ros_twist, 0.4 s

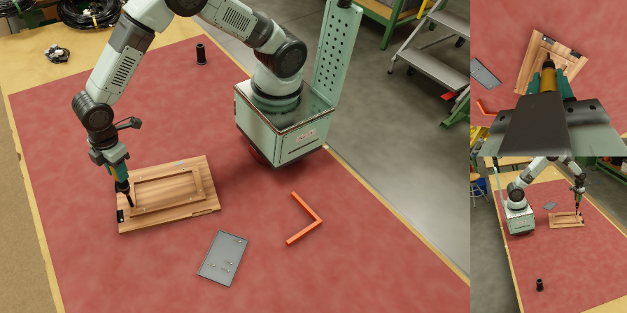R 531 -12 952, 2 1 -100, 36 -93 0, 32. Camera 552 655 1690, -33 -57 -76, -86 51 -1

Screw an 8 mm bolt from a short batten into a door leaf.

twist: {linear: {x: 0.000, y: 0.000, z: -0.005}, angular: {x: 0.00, y: 0.00, z: 0.02}}
gripper: {position: 0.000}
